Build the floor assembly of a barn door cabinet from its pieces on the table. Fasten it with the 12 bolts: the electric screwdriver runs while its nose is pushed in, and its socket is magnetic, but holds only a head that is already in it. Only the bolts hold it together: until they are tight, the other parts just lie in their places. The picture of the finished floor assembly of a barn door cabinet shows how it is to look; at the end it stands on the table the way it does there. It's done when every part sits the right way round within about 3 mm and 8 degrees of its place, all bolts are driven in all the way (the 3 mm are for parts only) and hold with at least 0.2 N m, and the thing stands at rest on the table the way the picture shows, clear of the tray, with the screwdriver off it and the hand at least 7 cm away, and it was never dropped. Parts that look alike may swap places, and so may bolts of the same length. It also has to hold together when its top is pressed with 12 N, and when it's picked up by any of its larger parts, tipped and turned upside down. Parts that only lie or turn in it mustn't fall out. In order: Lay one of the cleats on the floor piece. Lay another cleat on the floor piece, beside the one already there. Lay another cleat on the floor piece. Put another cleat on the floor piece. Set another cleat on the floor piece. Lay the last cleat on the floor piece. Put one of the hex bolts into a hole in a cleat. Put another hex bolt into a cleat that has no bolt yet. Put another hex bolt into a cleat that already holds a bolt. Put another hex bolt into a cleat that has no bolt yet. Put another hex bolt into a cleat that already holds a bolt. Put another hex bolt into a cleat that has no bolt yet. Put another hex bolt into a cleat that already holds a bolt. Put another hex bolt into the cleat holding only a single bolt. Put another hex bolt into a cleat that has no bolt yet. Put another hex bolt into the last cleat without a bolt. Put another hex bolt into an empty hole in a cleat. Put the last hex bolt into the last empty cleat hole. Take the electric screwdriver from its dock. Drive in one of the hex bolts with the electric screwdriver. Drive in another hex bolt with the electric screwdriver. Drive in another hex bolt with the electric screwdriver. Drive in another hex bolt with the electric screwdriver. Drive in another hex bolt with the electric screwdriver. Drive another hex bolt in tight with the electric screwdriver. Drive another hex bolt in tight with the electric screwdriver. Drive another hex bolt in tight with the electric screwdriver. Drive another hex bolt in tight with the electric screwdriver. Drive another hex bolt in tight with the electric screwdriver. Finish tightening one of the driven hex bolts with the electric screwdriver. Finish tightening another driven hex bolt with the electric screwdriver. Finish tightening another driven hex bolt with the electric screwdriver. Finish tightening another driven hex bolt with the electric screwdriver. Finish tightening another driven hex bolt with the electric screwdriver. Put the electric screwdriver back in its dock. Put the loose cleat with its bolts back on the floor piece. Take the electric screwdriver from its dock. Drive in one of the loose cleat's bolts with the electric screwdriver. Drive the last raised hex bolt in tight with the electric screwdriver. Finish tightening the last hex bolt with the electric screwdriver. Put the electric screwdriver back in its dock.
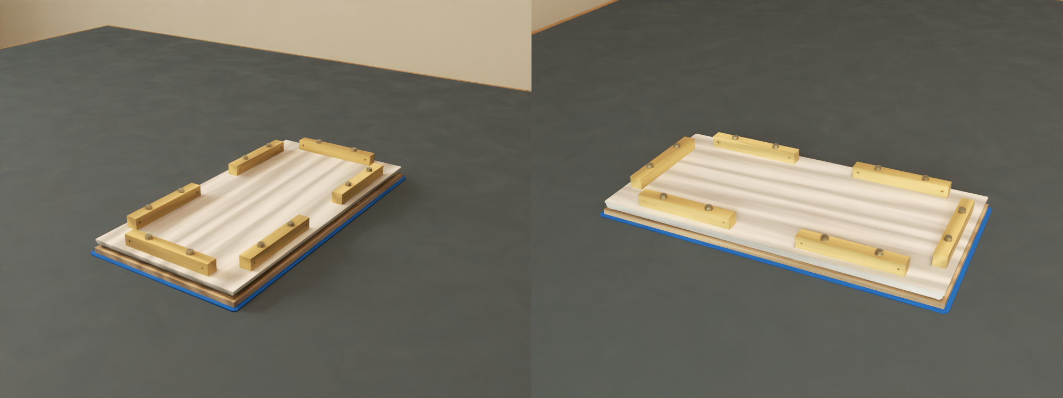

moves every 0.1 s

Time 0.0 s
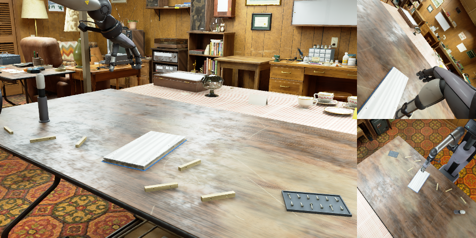C516 R455532525500600500561500579081t513490603i518589604m503590605r489590602e392471453

R499499500
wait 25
Rr500495501
Ri501500500m501500500r500472498
Ri502500500m502500500r501448478
Rr502454460
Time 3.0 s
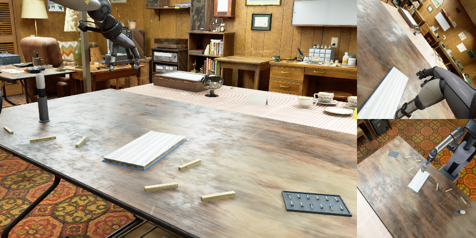C516 R455532525500600500561500579081t513490603i519589604m504589605r491559599e392471453

Rr501475458
Rr501494477
hold
Rr500500496
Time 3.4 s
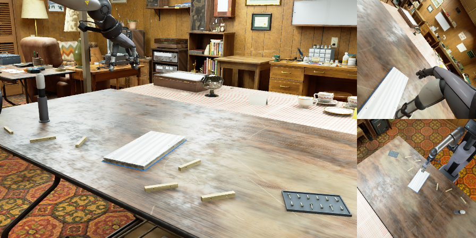C516 R455532525500600500561500579081t513489603i520589604m505589605r492534559e392471453

hold
hold
hold
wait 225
Rt500505501i500492501m500495500
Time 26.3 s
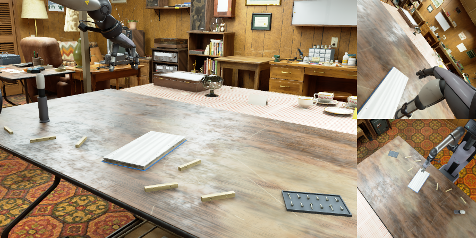C516 R455532525500600500561500579081t513490603i520589604m505589605r491534556e392471453

R500498499502498501500t500512501i500485501m500488500e496501504
R502496497504496502500t500512501i500487500m500488500e493501505
R505496493508492504500t500512500i500489500m500488500e499500501
R510497489511489505500t500512500i500488500m500488500e511498492
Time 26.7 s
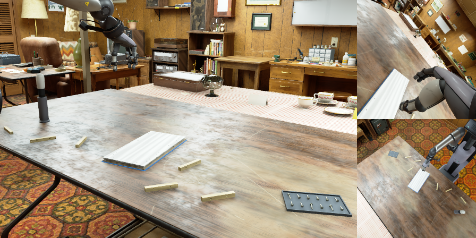C516 R456531524497600504557498582056t513504605i520572605m505575605r491534556e391472454

R517504483513486506500t500512500i500488500m500488500
R524512477514485506500t500512500i500489500m500488500
R529523471513484505500t500510500i500495500m500495500e564504453
R533532466512484504500t500503500i500497500m500495500
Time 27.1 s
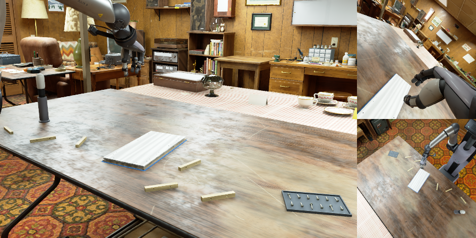C516 R463535517489598518544489589031t513518605i520560605m505563605r491534556e404471444

R534539464510485502500t500503500m500496500
R534543464508486500500t500503499i500497499m500497499
R533545464507488498500t501514497i499492499m500493498r500500498
R532545465506488496500t502523493i499488497m500490496
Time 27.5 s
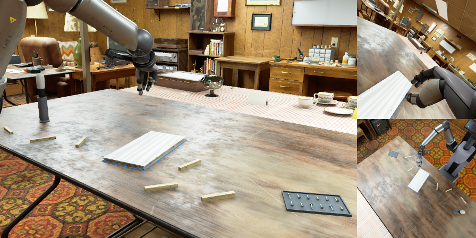C516 R474548506486596525530480593017t513526603i519554605m505556604r491534555e424478430

R531547466505489494500t502519494i499491498m500491497r500500497e543536468
R531547466505489492500t499490502i501507501m500505502r500500501
R530547467505489489500t498483505m500508503
R529548468505488488500
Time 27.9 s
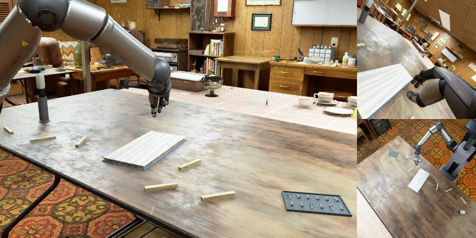C516 R484563495491595529516473595021t513524604i520557605m505558605r491534555e437490420

R529547468505488485500
R529547469505488484500
R527544472506488482500
R523542475506487481500
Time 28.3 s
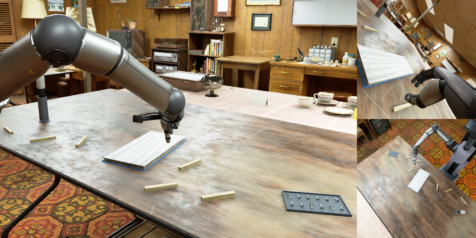C516 R492576487501594533501467594026t512520604i520559605m505559605r491534555e445504411

R519538478507488481500e513544479
R516535480507488480500
R513530483508488481500
R510526486508488481500
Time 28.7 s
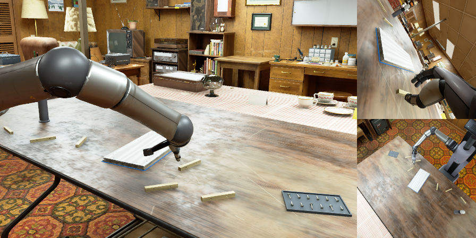C516 R498587481515590542481461590026t512520604i520559605m505559605r491534555e449518404

R507522489508489481500
R505519492507490482500
R502514495506491486500
R501510497505493490500
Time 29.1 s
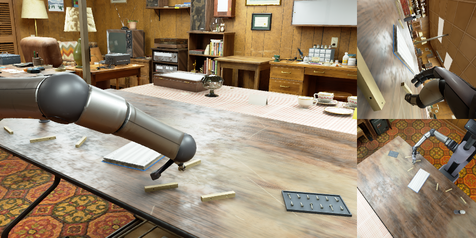C516 R501594478527581552461460583026t512520604i520559605m505559605r491534555e449529400

R500505498503496494500
R500502499
hold
hold
hold
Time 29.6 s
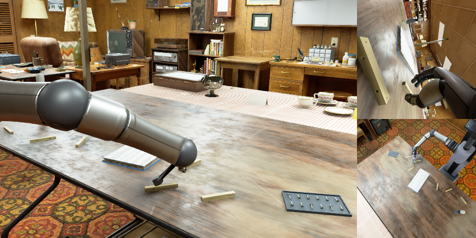C516 R502595478529579554458460581026t512520604i520559605m505559605r491534555e449532399

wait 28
R498500499499500501500t500493500i500507500m500507500
R495500497496501503500t500488500i500512500m500512500
R491500494491502506500
R488501491486503508500
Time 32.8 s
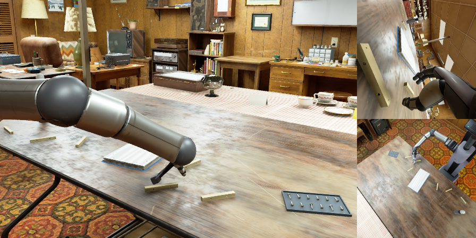C516 R500595476526583550460462584047t512510605i520570605m505570605r491534555e449530399

R486501488483503510500
R484501486481503511500
R484501486480502511500
R483502486479501511500
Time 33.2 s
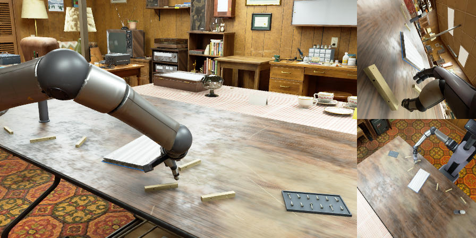C516 R495596472517593532466475591050t512508604i520570605m505571605r491534555e448519403

R483503487479500511500
R483503488479500511500
R484504488480499510500
R486506490482499509500
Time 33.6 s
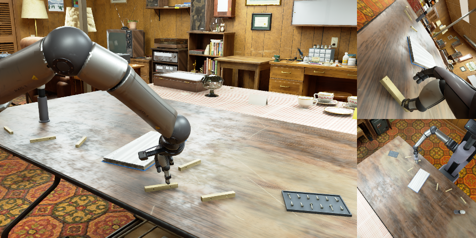C516 R490598467506599510468492594050t512508604i520570605m505571605r491534555e448510412

R489509492486499507500
R492511497
R494511502
R495506507
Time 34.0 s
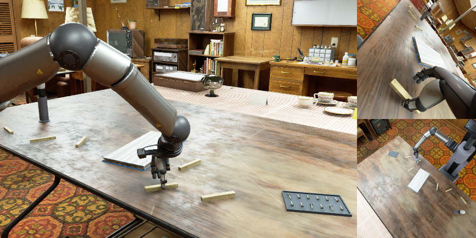C516 R487601466501600501468500595050t512508604i520570605m505571605r491534555e449508418

R495500510
R495495512
R496492510
R498491504
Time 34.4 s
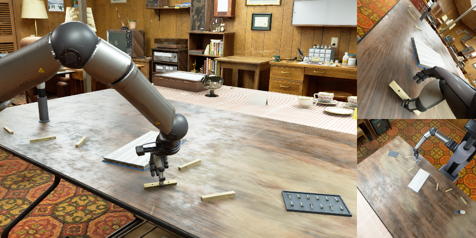C516 R486600469501600501468500595050t512508604i520570605m505571605r491534555e449507419

R501492497
R504495487
R505497483e499500496
R504499486
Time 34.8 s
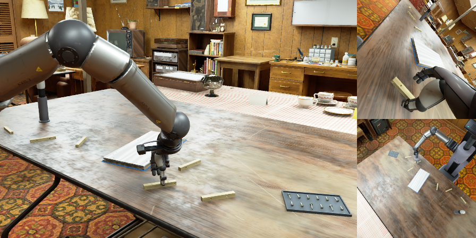C516 R487599465501600501468499595050t512508604i520570605m505571605r491534555e448506418

hold
hold
R500499500
hold
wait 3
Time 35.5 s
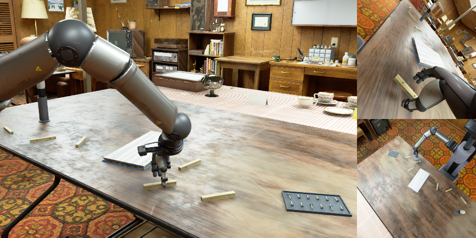C516 R488599464501600501468500595050t512508604i520570605m505571605r491534555e448506418

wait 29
Rt500504500i500496500m500497500
R498501500t500506500i500494500m500490500
R497503499m500495500
R495506499500499500500t500505500i500495500m500495500
R493508499t500504500i500495500m500497500
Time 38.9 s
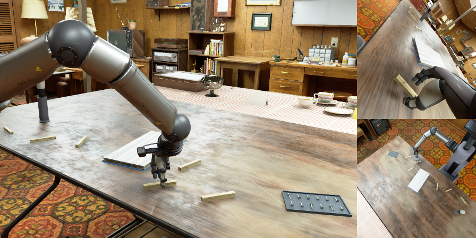C516 R487600464501600501467500595038t512514604i520564605m505564605r491534555e448507418

R493508499t500504500
R494507500500499500500t500502500i500499500m500499500
Rt501507499i500497500m500497500r500500499
R497502500t501511498i499495499m500494499r500500497
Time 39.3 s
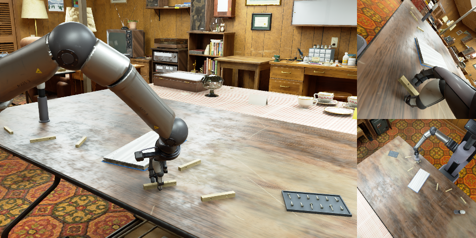C516 R486602464501600501466500594030t513518604i520561605m505561605r491534555e449508417

Rt501511498i499495499
Rt499496501i500502501m500502501r500500502
Ri501504501m500504501r500500503
Rt499498502i501499501m500498501
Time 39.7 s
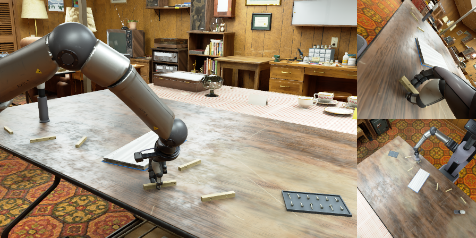C516 R485602464501600501466499594026t513521604i520559605m505559605r491534555e449508417

Rt500504500i500495500m500495500
Rt500506500i500494500m500495500
Rt500507500i500494500m500494500
Rt500505500i500494500m500495500
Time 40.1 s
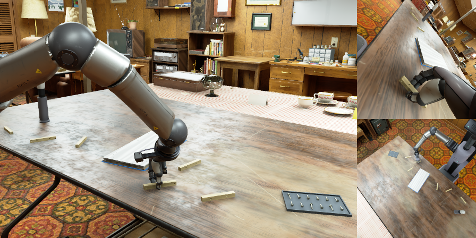C516 R485602464501600501466500594015t513526605i520554606m505553605r491534556e449508417

Rt500505500i500494500m500495500
Rt500506500i500494500m500494500
Rt500501500i500497500m500496500
Rt500506498i499497499m500498499r500500499
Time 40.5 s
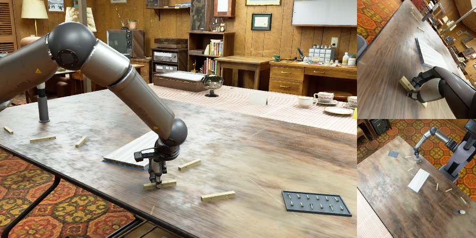C516 R485602464501600501466499594009t512528606i520549606m505549606r491534556e449508417

Rt501511496i499496498m500497497r500500498
Rt501514495i499495498m500496497r500500497
hold
Rt501513496i499493498m499493498r500500498
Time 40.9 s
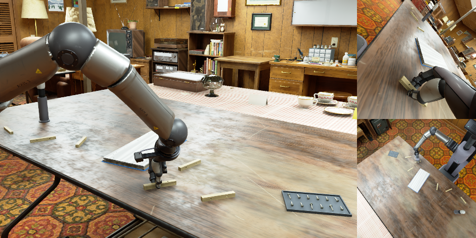C516 R485602464501600501466500594007t512530605i520549606m506549605r491534553e449508417

Rm499493497r500500498
Rt502512496r500500498
Rr500500498
Rt502513496i498493497r500500498
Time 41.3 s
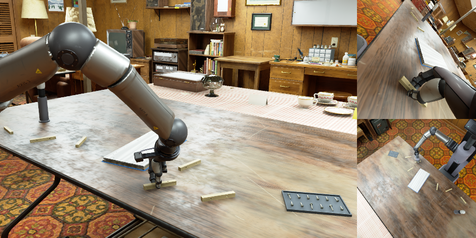C516 R485602464501600501466499594007t512529605i520548606m505549605r491534550e449508417

Rr500501498
R500498501r500501498
R499495501r500501498
R498490502499498500500
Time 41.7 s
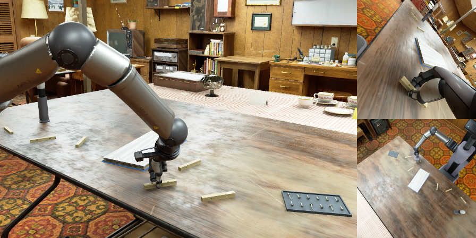C516 R485602464501600501466499594007t512529605i520548605m505549605r491535548e449508417

R495482507499494500500r500501499
R491477514500489500500
R485475526500485500500
R479477535500482500500
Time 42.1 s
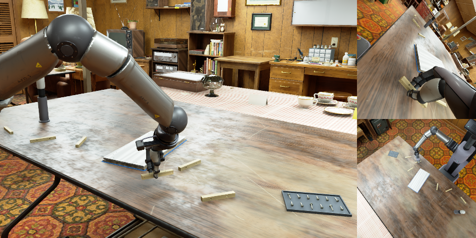C516 R483595469501600501456500590007t512529605i520548605m505549605r491536547e447504419

R473481544500481500500
R469485549500482500500
R467490552500483500500
R466493553500484500500
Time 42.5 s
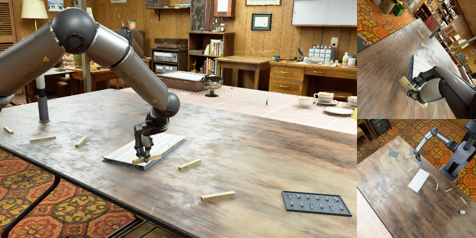C516 R474591484501600500439500579007t512529605i520548605m505549605r491536547e447501428

R465495554500485500500
R465496554501485500500e496499541
R464499555501485500500i499494498
R464502554501484500500
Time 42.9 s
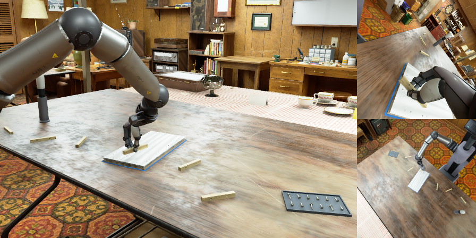C516 R464590500501600500427500568007t512529605i520548606m505549605r491536547e446500440

R465504553500483501500
R467506549500482500500
R471508544500481500500
R476510536501482500500
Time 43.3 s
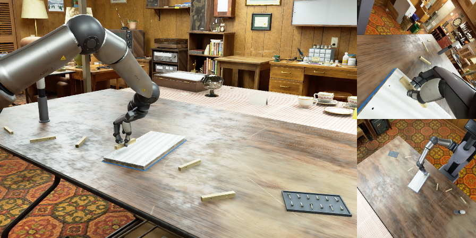C516 R454592516500600500415500553007t512529605i520548606m505549605r491536547e444504454

R482510526501485500500
R488508516501489500500
hold
hold
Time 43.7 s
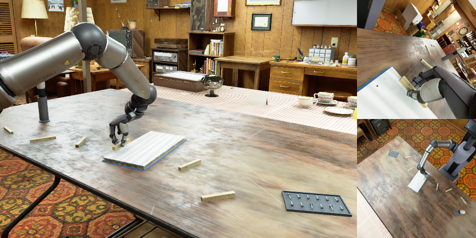C516 R451595521500600501409500542007t512529605i520548606m505549605r491536547e444508462

R498500501500499500500
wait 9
Rt501513496
hold
hold
hold
hold
hold
Rm500495498
